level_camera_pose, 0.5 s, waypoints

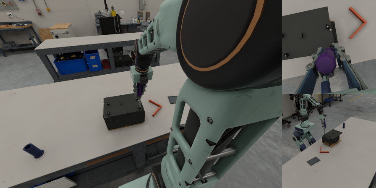R -10 398 487, -8 97 25, 95 0 32, 27. Base. Camera 690, 0 65 76, 100 0 0
R497599372492597525595500532027 B500500500

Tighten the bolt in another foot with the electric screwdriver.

R494593386492597525595500532000
